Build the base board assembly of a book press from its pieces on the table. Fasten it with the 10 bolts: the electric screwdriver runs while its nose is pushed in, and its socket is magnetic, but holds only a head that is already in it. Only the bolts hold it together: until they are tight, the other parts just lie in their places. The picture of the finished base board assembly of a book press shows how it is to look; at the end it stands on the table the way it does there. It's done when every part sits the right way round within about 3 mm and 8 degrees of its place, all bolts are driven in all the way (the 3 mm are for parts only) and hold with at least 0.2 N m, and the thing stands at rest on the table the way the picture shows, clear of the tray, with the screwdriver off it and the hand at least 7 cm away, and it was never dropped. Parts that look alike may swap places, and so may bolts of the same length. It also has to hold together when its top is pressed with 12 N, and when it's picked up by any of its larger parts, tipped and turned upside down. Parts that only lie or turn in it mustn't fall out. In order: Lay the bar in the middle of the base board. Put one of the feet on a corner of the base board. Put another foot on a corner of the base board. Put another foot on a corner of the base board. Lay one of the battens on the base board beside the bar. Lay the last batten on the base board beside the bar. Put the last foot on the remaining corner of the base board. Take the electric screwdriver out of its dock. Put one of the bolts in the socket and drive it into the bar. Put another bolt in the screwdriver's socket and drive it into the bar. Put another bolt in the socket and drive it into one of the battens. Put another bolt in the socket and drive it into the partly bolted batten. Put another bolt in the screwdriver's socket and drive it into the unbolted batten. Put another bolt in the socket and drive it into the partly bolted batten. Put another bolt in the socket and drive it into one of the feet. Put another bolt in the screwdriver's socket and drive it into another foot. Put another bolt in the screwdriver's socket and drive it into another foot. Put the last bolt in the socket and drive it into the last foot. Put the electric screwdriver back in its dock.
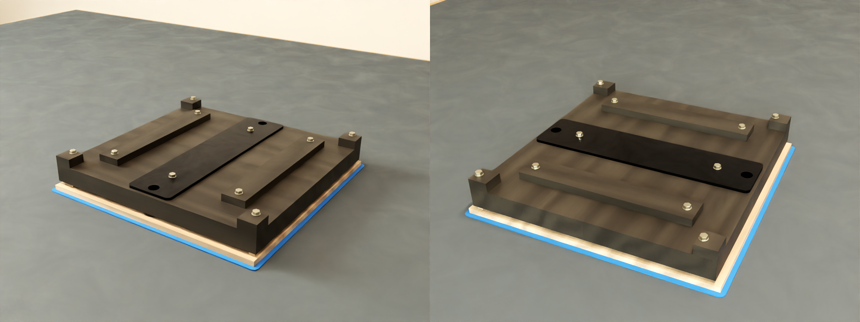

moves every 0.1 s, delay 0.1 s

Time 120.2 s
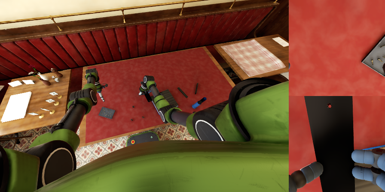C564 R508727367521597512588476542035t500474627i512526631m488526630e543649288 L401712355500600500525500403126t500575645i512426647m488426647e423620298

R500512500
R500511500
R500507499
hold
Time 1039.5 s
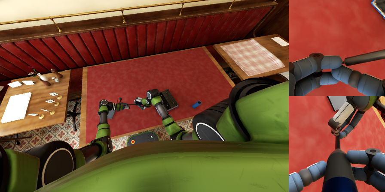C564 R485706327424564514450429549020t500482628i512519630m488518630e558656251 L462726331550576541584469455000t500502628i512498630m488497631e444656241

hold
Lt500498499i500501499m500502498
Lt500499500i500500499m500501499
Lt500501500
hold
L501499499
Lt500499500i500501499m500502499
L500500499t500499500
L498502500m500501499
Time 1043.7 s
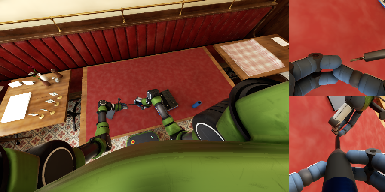C564 R485706327424564514449429549020t500482628i512519630m488518630e558656251 L458730332550576541584469455000t500504629i512497630m488496631e442655244

R508497499499507500500
R517495499498515499500
R528494500497527499500
R535494500497537499500i500485492
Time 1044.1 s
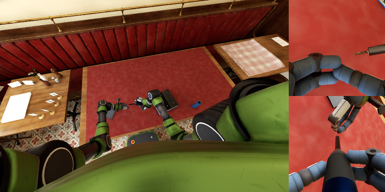C564 R488705327426564520454430554020t500482628i512519630m488518630e559656249 L458730332550576541584469455000t500504629i512497630m488496631e442655244

R540494501496543499500
R541495501495547500500
R542495502494548501500
R542496502494548501500
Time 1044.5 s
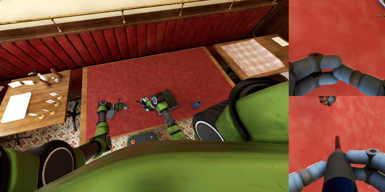C564 R500703329442566547481433572020t500482628i512519630m488518630e563654238 L457730332550576541584469455000t500504629i512497630m488496631e442655245

R543496503493548502500
R542496503493548503500
R542496504493548504500
R542496504493548505500
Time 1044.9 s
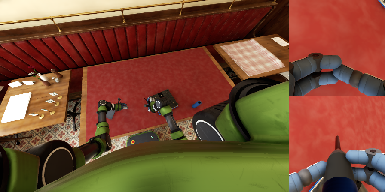C564 R515703331474570566527440575020t500482628i512519630m488518630e567651227 L457730332550576541584469455000t500504629i512497630m488496631e442655245

R542496505493548506500
R542497505493548506500
R542497505493548507500
R542496505492548508500t500516491
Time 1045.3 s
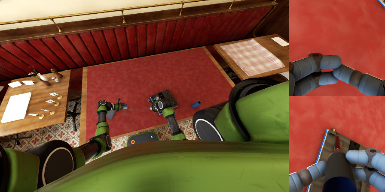C564 R529702334504575566565448556020t500482628i512519630m488518629e566650225 L457730332550576541584469455000t500504629i512497630m488496631e442655245

R543495506493548509500i500486493
R543495506493547510500
R543495506494547511500
R543495506494547512500
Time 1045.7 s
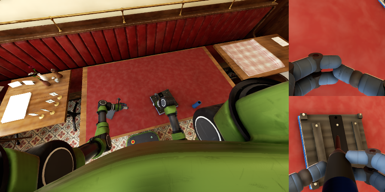C564 R543701336526582552589459520020t500482628i512519630m488518629e561651226 L457730332550576541584469455000t500504629i512497630m488496631e442655245

R544495507494547513500
R544495508494546514500
R545496507495546515500
R545496507495546515500
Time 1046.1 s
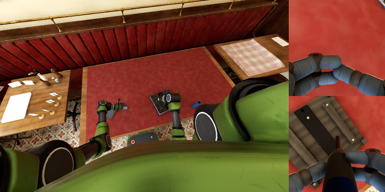C564 R555700338534588533594471482019t500482628i512519630m488518629e557652229 L457730332550576541584469455000t500504629i512497630m488496631e442655245

R546496507496546516500
R546496507496545517500
R547497507497545518500m500487493
R547497506498545518500
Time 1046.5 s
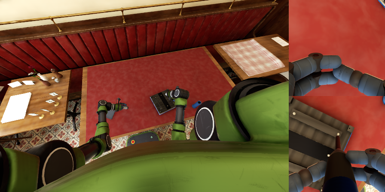C564 R569700340528595512578485440019t500482628i512519630m488518629e552654237 L457730332550576541584469455000t500504629i512497630m488496631e442655245

R547497506499544519500t500515491
R546498506499543519500
R539503504500537517500
R530507503500529513500i500487493
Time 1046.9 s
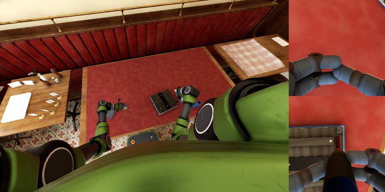C564 R583700342511599501544496410019t500482628i512519630m488518629e551656246 L457730332550576541584469455000t500504629i512497630m488496631e442655245

R518508501500519508500
R509505500500510504500
hold
hold
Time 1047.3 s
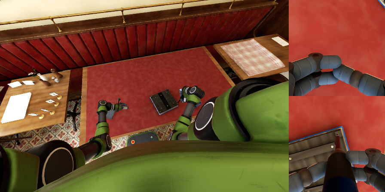C564 R588702343501600499525499403019t500482628i512519630m488518629e552656250 L457730332550577541584469455000t500504629i512497630m488496631e442655244

hold
hold
hold
hold
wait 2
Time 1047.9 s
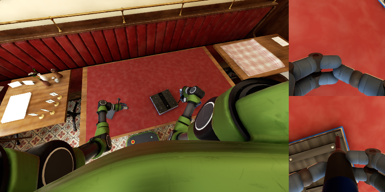C564 R588702343501600499524499403019t500482628i512519630m488518629e552656250 L457730332550577541584469455000t500504629i512497630m488496631e442655244

hold
hold
hold
hold
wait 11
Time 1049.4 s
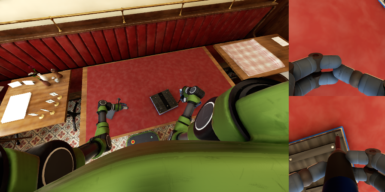C564 R588702343501600499524499403019t500482628i512519630m488518629e552656250 L457730332550577541584469455000t500504629i512497630m488496631e442655244

Rt500516490i500487494m500488494
R499500499
R499502499
R499504499
R500504499
R500503499
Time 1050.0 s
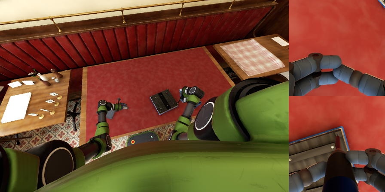C564 R588703343501600499524499403019t500482628i512519630m488518630e552656250 L457730332550577541584469455000t500504629i512497630m488496631e442655244

R500503499
R500503499
R500503499
hold
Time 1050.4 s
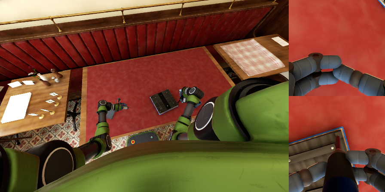C564 R588704343501600499524499403019t500482628i512519630m488518629e552656250 L457730332550576541584469455000t500504629i512497630m488496631e442655245

hold
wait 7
R500500499
R500498499
R499496499
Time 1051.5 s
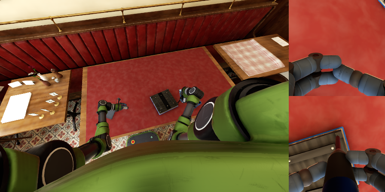C564 R588704343501600499524499403019t500482628i512519630m488518629e552656250 L457730332550576541584469455000t500504629i512497630m488496631e442655245

R499494499
R499493499
R500494499
hold
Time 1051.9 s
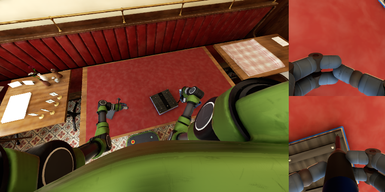C564 R588704343501600499524499403019t500482628i512519630m488518629e552656250 L457730332550577541584469455000t500504629i512497630m488496631e442655244

hold
R500498499
hold
hold
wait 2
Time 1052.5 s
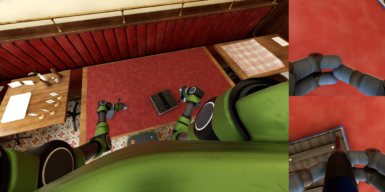C564 R588703343501600499524499403019t500482628i512519630m488518629e552656250 L457730332550577541584469455000t500504629i512497630m488496631e442655244

hold
hold
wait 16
R500499499
R500500499
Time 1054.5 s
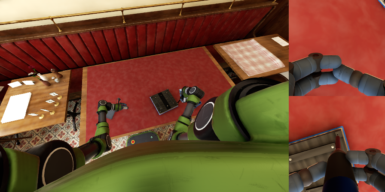C564 R588703343501600499524499403019t500482628i512519630m488518629e552656250 L457730332550577541584469455000t500504629i512497630m488496631e442655244

R500501499
R500502499
R500502499
R500503499
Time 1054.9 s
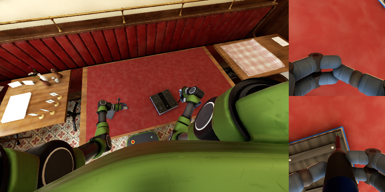C564 R588704343501600499524499403019t500482628i512519630m488518629e552656250 L457730332550577541584469455000t500504629i512497630m488496631e442655244

R500503499
R500503499
R500502499
hold
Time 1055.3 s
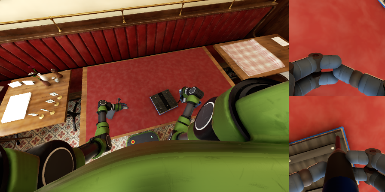C564 R588704343501600499524499403019t500482628i512519630m488518629e552656250 L457730332550576541584469455000t500504629i512497630m488496631e442655245

hold
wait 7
R500499499
R500497499
R500495499
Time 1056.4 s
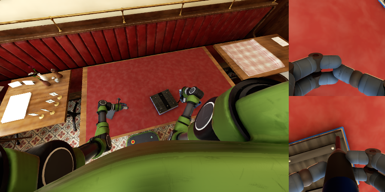C564 R588704343501600499524499403019t500482628i512519630m488518629e552656250 L457730332550576541584469455000t500504629i512497630m488496631e442655245

R500493499
hold
R500495498
hold
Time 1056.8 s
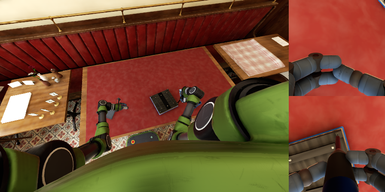C564 R588703343501600499524499403019t500482628i512519630m488518629e552656250 L457730332550577541584469455000t500504629i512497630m488496631e442655244

hold
hold
hold
hold
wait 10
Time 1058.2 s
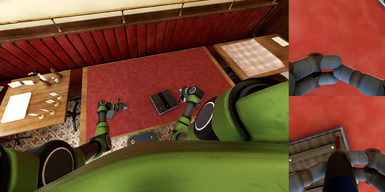C564 R588703343501600499524499403019t500482628i512519630m488518629e552656250 L457730332550577541584469455000t500504629i512497630m488496631e442655244

hold
hold
hold
hold
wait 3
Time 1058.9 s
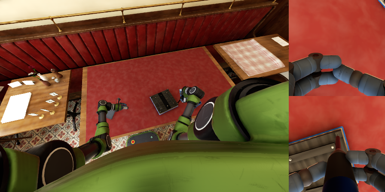C564 R588703343501600499524499403019t500482628i512519630m488518629e552656250 L457730332550577541584469455000t500504629i512497630m488496631e442655244

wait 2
R500499499
R500500500
R500501500
R500502500
R500502499
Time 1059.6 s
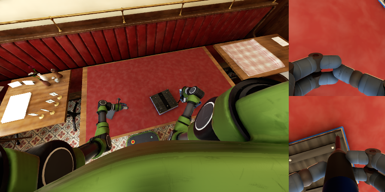C564 R588704343501600499524499403019t500482628i512519630m488518629e552656250 L457730332550577541584469455000t500504629i512497630m488496631e442655244

R500503499
R500503499
R499503499
R499502499
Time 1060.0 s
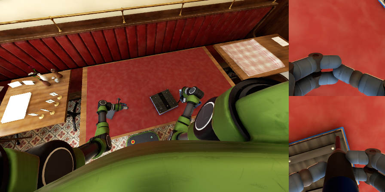C564 R588705343501600499524499403019t500482628i512519630m488518629e552656250 L457730332550577541584469455000t500504629i512497630m488496631e442655244

hold
hold
hold
hold
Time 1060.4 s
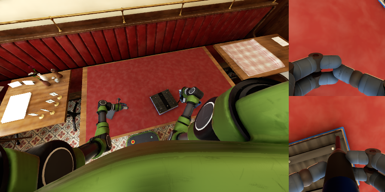C564 R588705343501600499524499403019t500482628i512519630m488518630e552656250 L457730332550577541584469455000t500504629i512497630m488496631e442655244

hold
hold
hold
hold
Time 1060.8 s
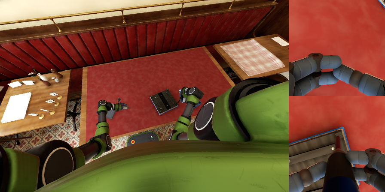C564 R588705343501600499524499403019t500482628i512519630m488518630e552656250 L457730332550577541584469455000t500504629i512497630m488496631e442655244

R500500499
R500501499
R500503499
R500503499
R500503499
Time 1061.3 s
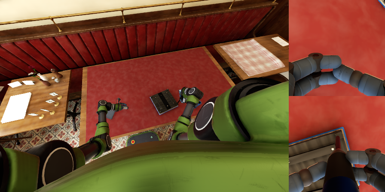C564 R588706343501600499524499403019t500482628i512519630m488518630e552656250 L457730332550577541584469455000t500504629i512497630m488496631e442655244

R500502499
hold
R500502499
hold
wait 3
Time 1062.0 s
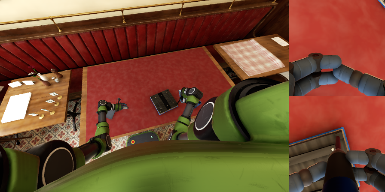C564 R588707343501600499524499403019t500482628i512519630m488518629e552656250 L457730332550576541584469455000t500504629i512497630m488496631e442655245

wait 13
R501499499
R501497499
hold
hold
hold
R500500498
